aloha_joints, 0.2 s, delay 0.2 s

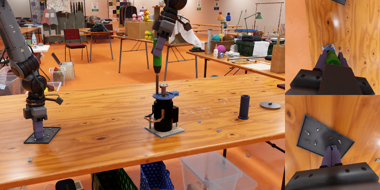R joints 24 48 -118 75 -4 -24 -164, 103 -387 776, 0 -4 -100, 100 5 0, 5. L joints 67 32 -104 112 -57 -13 44, 299 42 1086, -17 -30 -94, -88 48 0, 37. Torso joints 718. Base. Camera 1160 -602 1236, -79 53 -29, 56 83 -1
[1.177, 0.556, -1.810, 1.956, -1.001, -0.231, 0.773, 0.39, 0.420, 0.846, -2.056, 1.304, -0.062, -0.426, -2.858, 0.05, 0.718, 0.000, 0.000, 0.000]

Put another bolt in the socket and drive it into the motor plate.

[1.171, 0.556, -1.814, 1.952, -0.995, -0.235, 0.766, 0.28, 0.419, 0.840, -2.055, 1.298, -0.062, -0.418, -2.857, 0.08, 0.718, 0.000, 0.000, 0.000]
